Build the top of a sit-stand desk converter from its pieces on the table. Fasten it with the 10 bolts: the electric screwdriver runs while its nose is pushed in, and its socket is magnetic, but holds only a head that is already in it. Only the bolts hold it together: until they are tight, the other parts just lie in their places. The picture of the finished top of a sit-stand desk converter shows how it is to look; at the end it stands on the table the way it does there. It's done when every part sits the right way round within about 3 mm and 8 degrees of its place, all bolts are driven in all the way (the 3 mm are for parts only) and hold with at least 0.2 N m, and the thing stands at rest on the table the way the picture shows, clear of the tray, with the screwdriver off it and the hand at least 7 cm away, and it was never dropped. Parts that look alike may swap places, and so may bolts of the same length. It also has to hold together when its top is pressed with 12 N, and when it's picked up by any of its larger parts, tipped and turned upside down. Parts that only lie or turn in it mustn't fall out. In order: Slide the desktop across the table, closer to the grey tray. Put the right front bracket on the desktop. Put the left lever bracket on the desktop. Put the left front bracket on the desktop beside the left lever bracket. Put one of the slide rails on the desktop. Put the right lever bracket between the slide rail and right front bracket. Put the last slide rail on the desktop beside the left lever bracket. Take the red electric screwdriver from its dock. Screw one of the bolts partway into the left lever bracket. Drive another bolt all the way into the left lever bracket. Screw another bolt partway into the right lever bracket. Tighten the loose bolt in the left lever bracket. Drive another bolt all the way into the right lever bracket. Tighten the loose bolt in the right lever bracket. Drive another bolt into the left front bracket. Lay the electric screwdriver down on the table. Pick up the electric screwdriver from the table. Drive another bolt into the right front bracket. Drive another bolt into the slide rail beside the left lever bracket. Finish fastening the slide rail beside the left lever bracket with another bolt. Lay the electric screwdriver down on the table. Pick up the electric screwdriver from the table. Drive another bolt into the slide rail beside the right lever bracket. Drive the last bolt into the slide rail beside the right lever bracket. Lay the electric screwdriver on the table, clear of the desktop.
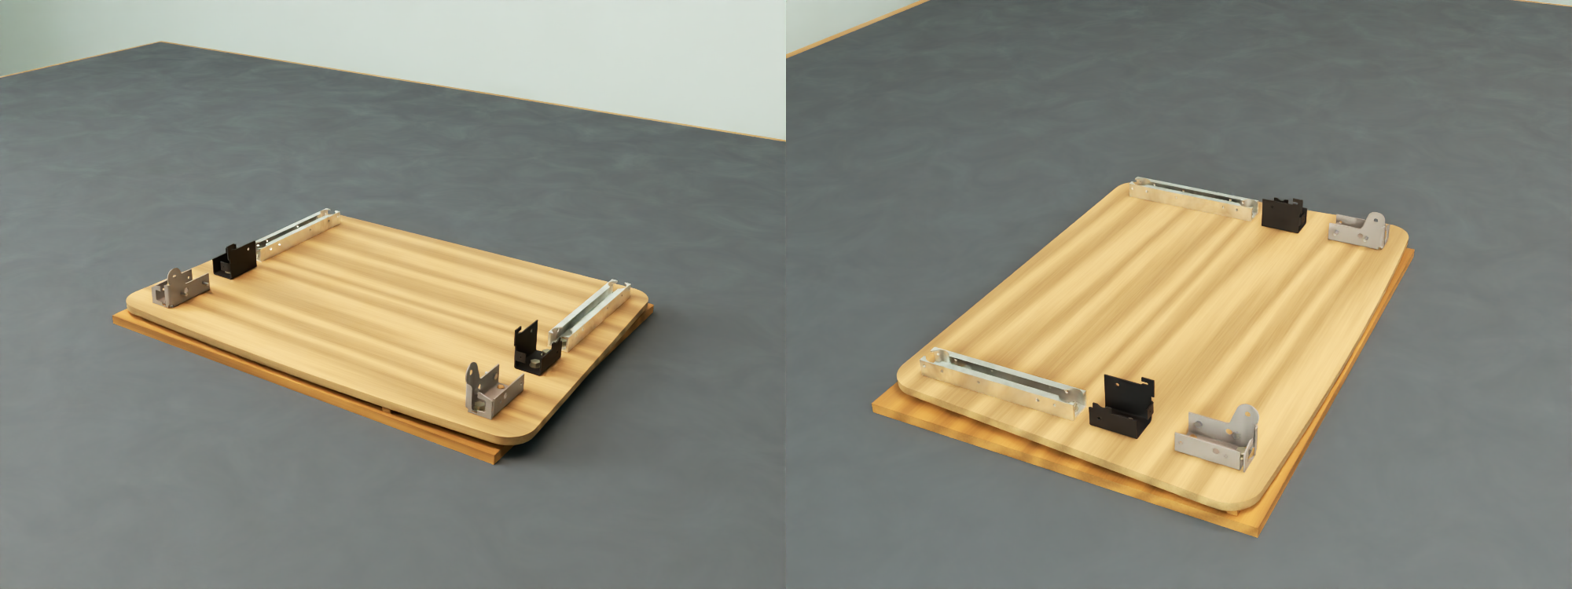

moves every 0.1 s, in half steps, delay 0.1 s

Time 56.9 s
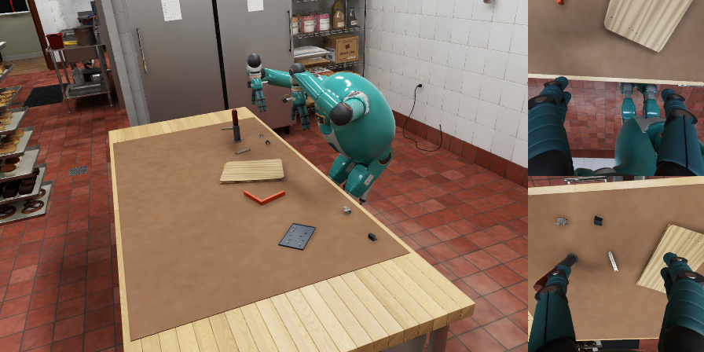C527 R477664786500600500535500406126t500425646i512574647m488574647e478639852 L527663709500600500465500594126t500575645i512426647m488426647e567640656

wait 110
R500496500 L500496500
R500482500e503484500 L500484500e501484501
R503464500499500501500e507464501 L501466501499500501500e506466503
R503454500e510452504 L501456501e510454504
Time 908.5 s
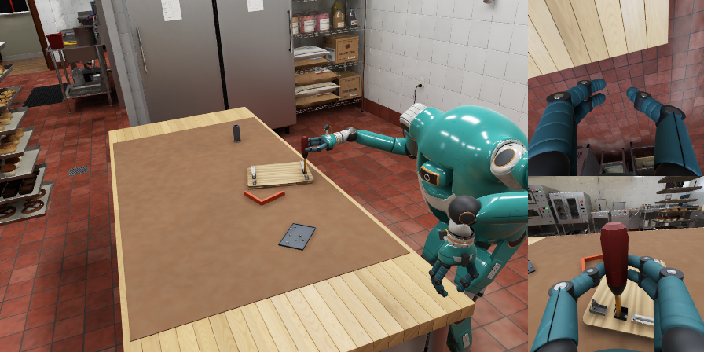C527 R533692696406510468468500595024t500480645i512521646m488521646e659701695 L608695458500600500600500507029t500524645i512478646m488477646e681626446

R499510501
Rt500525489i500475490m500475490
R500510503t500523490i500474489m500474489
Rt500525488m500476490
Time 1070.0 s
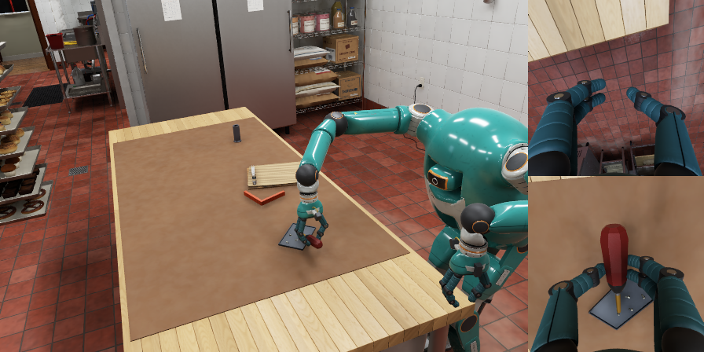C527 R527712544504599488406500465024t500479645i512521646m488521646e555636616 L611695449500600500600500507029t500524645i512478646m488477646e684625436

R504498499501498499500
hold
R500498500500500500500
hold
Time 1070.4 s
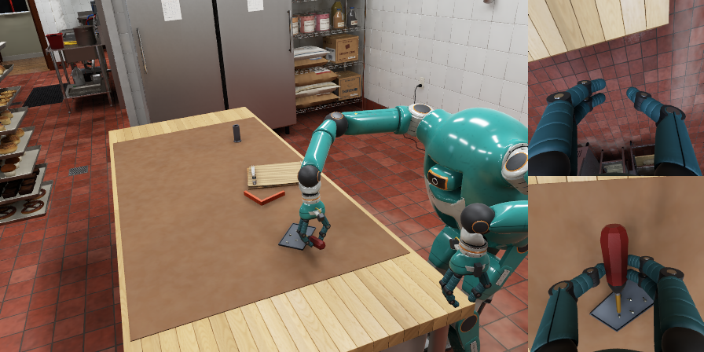C527 R527712543505599489407501464024t500479645i512521646m488521646e555636615 L611695449500600500600500507029t500524645i512478646m488477646e684625436

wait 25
Rt500522490m500483494
hold
hold
hold
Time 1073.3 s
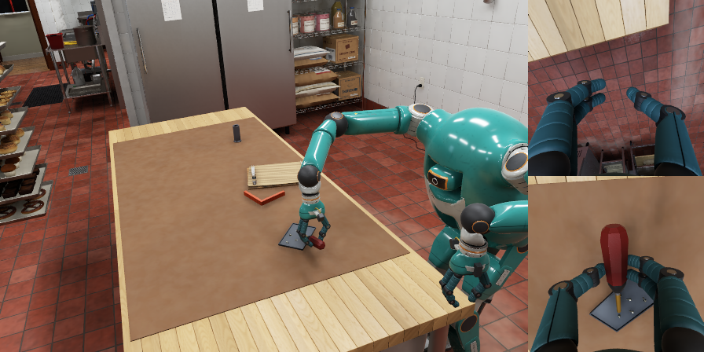C527 R527712543505599489407501464024t500479645i512521646m488521646e555636615 L611695449500600500600500507029t500524645i512478646m488477646e684625436

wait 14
R499500504
R496500510
R496502516
R496504518
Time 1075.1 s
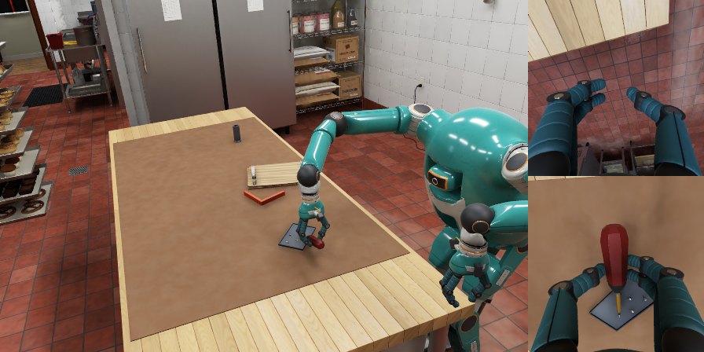C527 R527713545505599489407501464024t500479645i512521646m488521646e555636617 L611695449500600500600500507029t500524645i512478646m488477646e684625436

R494508517
R492510517
R492506520
R492502523
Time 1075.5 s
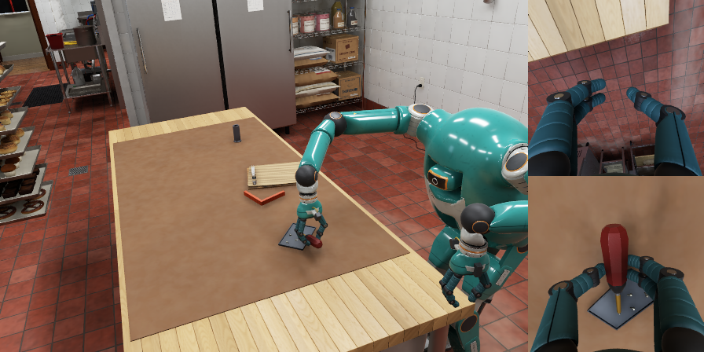C527 R525715549505599489407501464024t500479645i512521646m488521646e555637620 L611695449500600500600500507029t500524645i512478646m488477646e684625436

R490500521
R489500520e500494514
R490498518
R493496516
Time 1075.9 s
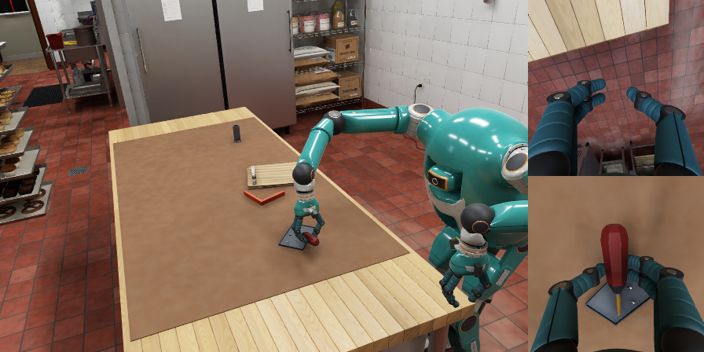C527 R523715554505599489407500464024t500479645i512521646m488521646e555637623 L611695449500600500600500507029t500524645i512478646m488477646e684626436

R494498511
R496498507
R499498504
R500498500
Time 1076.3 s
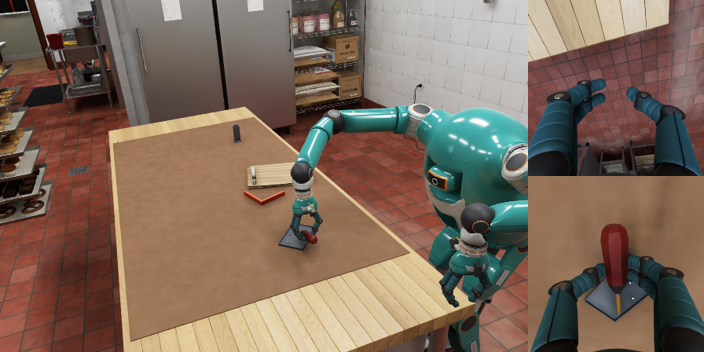C527 R522715555505599489407501464024t500479645i512521646m488521646e555637625 L611695449500600500600500507029t500524645i512478646m488477646e684625436

R501498496
R504498493
R511498491500494500500
R517498491499490501500
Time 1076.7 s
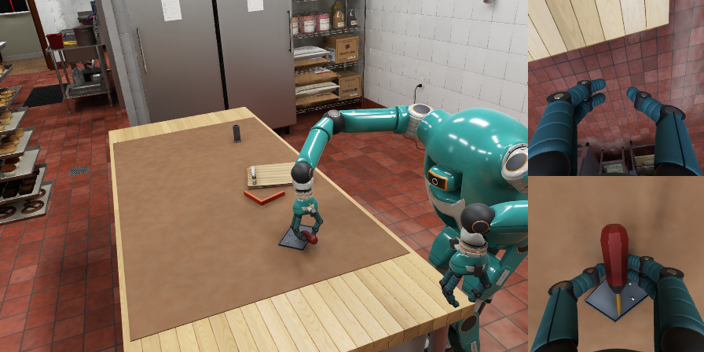C527 R523715554505599489407501463024t500479645i512521646m488521646e555637624 L611695449500600500600500507029t500524645i512478646m488477646e684625436

R517498491499490501500
R514498494500492500500
hold
hold
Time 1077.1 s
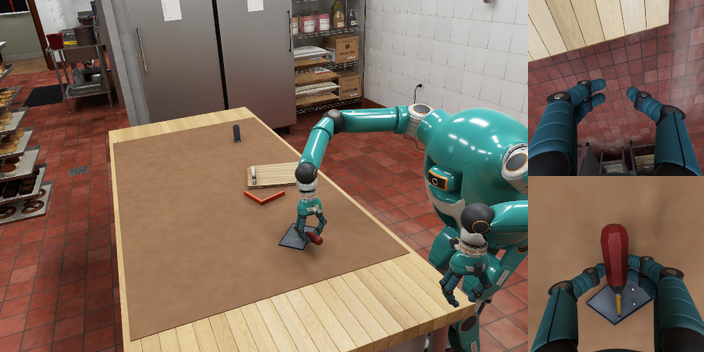C527 R526715553505599489409500458024t500479645i512521646m488521646e555636624 L611695449500600500600500507029t500524645i512478646m488477646e684626436

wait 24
Rt500522491
hold
hold
hold
hold
hold
hold
hold
hold
hold
hold
hold
hold
hold
hold
hold
hold
hold
hold
hold
hold
hold
hold
hold
R499496499
R493490499500506500500
R482488496499514501500
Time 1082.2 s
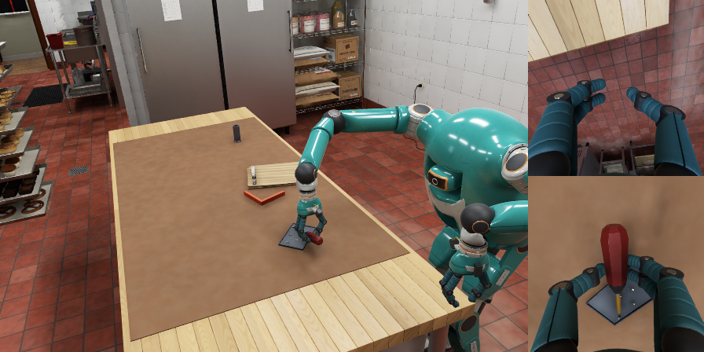C527 R525714553505599489409500459024t500479645i512521646m488521646e555636624 L611695449500600500600500507029t500524645i512478646m488477646e684626436

R470492493499524501500
R466498492499530499500
R466500492499528499500
R475502492500522500500e501500482
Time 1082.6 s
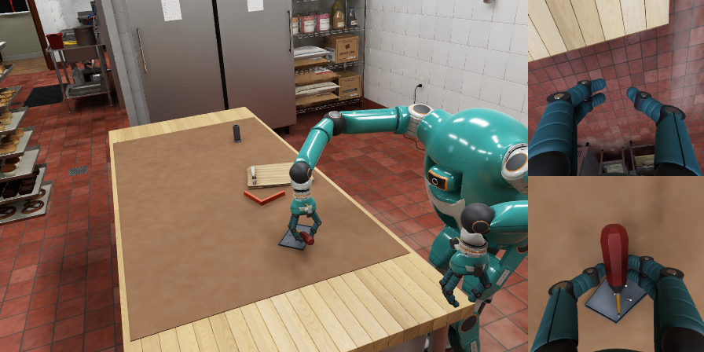C527 R518714551503599487403500478024t500479645i512521646m488521646e555638621 L611695449500600500600500507029t500524645i512478646m488477646e684626436

R486506494
R497508497500504503500
hold
R499500501500500500500
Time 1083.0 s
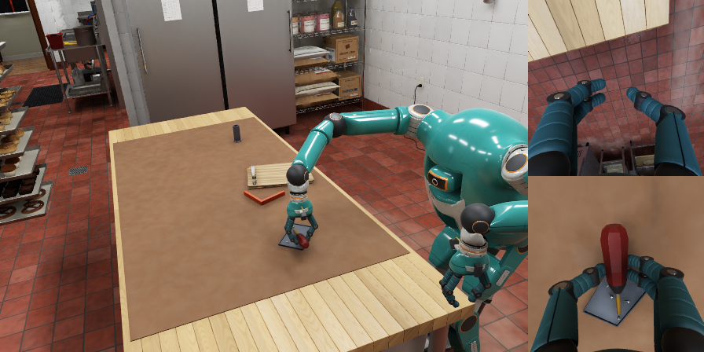C527 R517715550502599487401499483024t500479645i512521646m488521646e555638619 L611695449500600500600500507029t500524645i512478646m488477646e684626436

hold
hold
Rm500482493
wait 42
R501498504
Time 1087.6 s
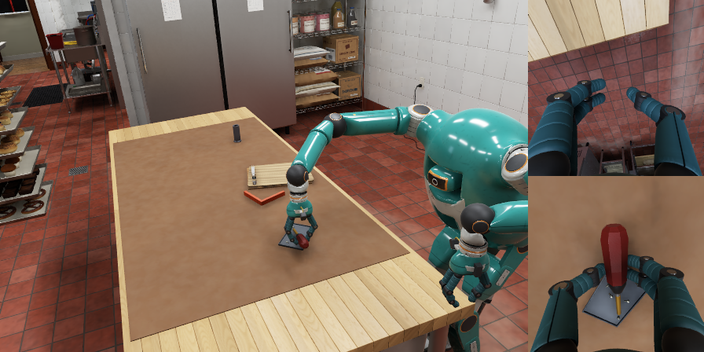C527 R516715550502599487401500483024t500479645i512521646m488521646e555638619 L611695449500600500600500507029t500524645i512478646m488477646e684626436

R501500507
R499500513
R499500518
R497498520m500483494
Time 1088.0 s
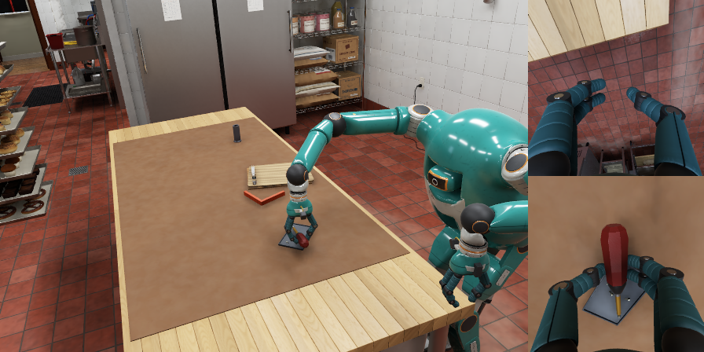C527 R516715553502599487401500483024t500479645i512521646m488521646e555638621 L611695449500600500600500507029t500524645i512478646m488477646e684626436

R496498521
R499498518
R501500516
R504498510
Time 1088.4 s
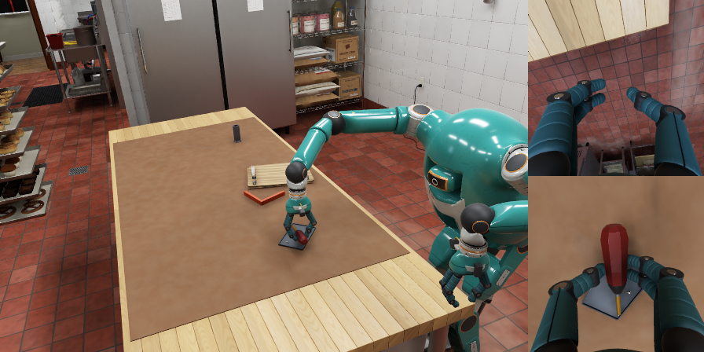C527 R516715557502599487401500483024t500479645i512521646m488521646e554637625 L611695449500600500600500507029t500524645i512478646m488477646e684626436

R506498506
hold
R501498501
hold
hold
